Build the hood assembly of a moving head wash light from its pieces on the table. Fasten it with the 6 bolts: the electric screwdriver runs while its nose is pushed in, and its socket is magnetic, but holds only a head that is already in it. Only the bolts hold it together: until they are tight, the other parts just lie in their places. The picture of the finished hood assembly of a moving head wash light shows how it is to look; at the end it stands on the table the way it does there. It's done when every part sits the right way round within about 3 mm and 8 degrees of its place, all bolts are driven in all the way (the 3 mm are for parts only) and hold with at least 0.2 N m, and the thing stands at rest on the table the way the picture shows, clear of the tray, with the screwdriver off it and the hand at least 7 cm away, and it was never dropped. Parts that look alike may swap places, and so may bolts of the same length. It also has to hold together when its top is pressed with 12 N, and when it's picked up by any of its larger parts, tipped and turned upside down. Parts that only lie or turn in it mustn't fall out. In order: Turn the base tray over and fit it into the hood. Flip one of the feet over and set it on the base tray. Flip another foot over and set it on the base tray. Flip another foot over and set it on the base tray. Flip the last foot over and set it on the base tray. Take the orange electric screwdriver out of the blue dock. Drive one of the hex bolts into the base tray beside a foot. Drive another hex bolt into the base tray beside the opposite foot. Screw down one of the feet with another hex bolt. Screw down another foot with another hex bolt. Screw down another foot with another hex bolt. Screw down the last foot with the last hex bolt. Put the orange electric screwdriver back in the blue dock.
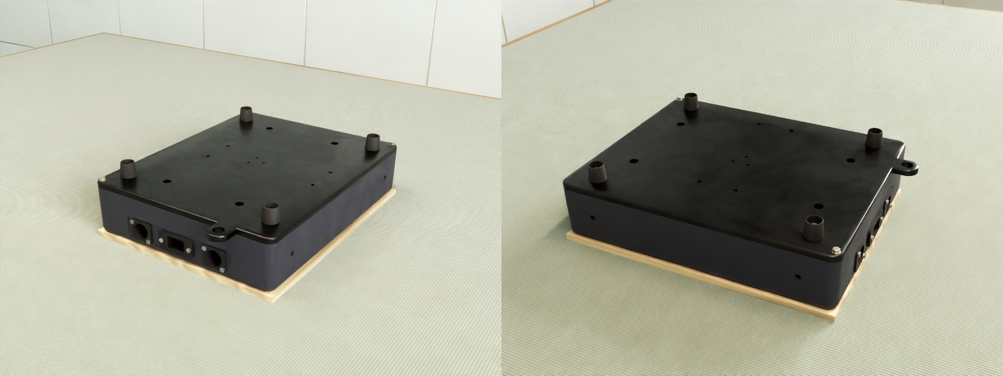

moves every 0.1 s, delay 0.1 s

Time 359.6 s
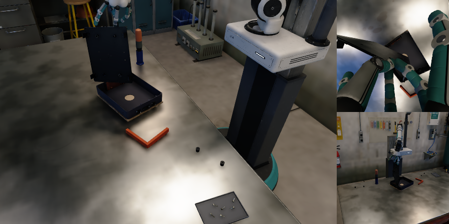C539 R446601533484597518565524428002t500498644i589471645m509501641r485507646l411471645e550500516

hold
hold
Rr516486487
hold
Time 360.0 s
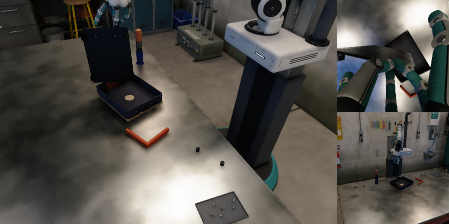C539 R446601533484597518565524428002t500498644i589471645m509501641r487509646l411471645e550500516

hold
hold
hold
hold
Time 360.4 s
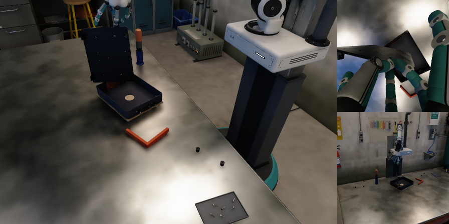C539 R446601533484597518565524428002t500498644i589471645m509501641r487508646l411471645e550500516

Rr515485487
hold
Rt501518486
Rt501518486
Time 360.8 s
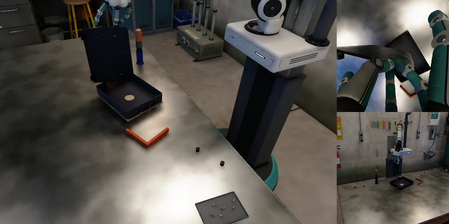C539 R446601533484597518565524428002t500498644i589471645m509501641r486508646l411471645e550500516

Rt501518486
Rt501518486
Rt501518486r515485487
Rt501518486
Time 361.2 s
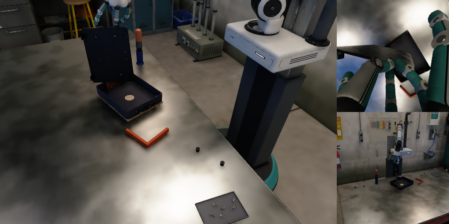C539 R446601533484597518565524428002t500498644i589471645m509501641r486508646l411471645e550501516

Rt501518486r514485487
Rt501518486
Rt501518486
Rt501518486
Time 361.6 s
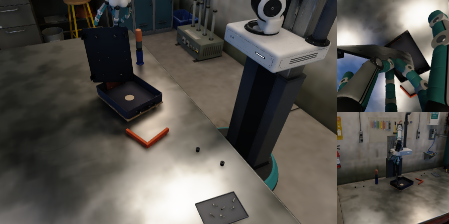C539 R446601533484597518565524428002t500498644i589471645m509501641r486508646l411471645e550501516

Rt501518486
Rt501518486
Rt501518486
Rt501518486
Rt501518486
Rt501518486r513484487
Rt502518486
Rt502518486
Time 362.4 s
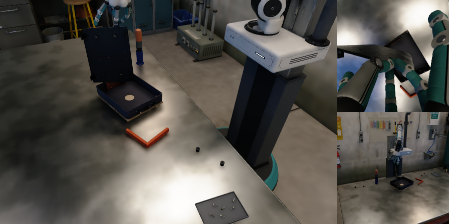C539 R446601533484597518565524428002t500497644i589471645m509501641r486508646l411471645e550501516

Rt502518486
Rt502518486r514485488
Rt502518486
Rt502518486
